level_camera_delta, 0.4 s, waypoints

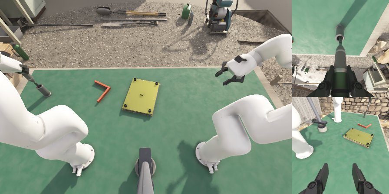R 410 575 497, -79 51 -33, -38 0 92, 55. L -667 557 534, -3 89 46, -100 0 -7, 30. Camera 795, 0 84 55, 100 0 0

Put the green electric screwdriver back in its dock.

R500500500 L501545500500500500471
